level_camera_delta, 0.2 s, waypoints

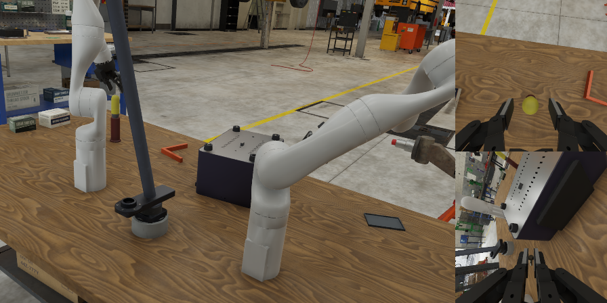R 263 434 1183, -81 56 17, 59 76 27, 8. L -434 389 1689, 22 87 45, 90 0 -44, 57. Camera 627, 3 35 94, 100 -10 0

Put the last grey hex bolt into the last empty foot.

R484493502516490503492 L500499500
